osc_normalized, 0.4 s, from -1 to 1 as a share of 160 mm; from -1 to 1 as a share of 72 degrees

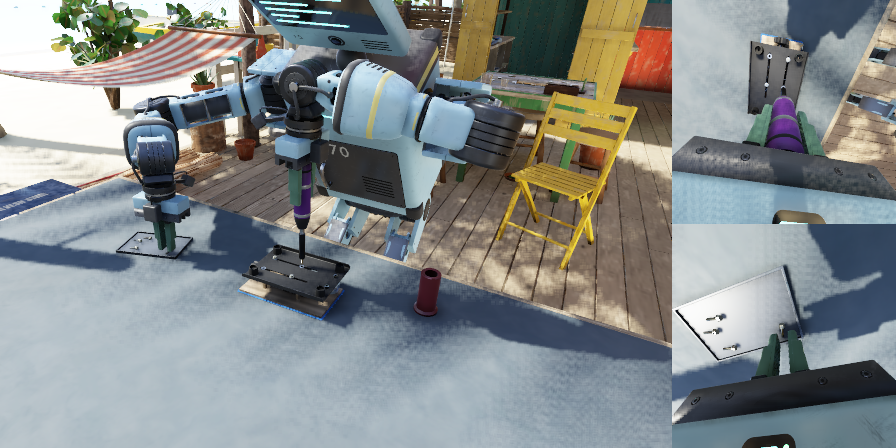R 509 -270 28, 5 1 -100, -25 97 0, 13. L 455 65 217, 0 -3 -100, -100 0 0, 33. Base. Camera 1107 476 566, -78 -40 -47, -47 88 4

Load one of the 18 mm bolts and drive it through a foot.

[-0.001, -0.002, -0.046, 0.000, 0.000, 0.000, 0.77, -0.001, -0.001, -0.009, 0.000, 0.000, 0.000, 0.99, 0.000, 0.000, 0.000]
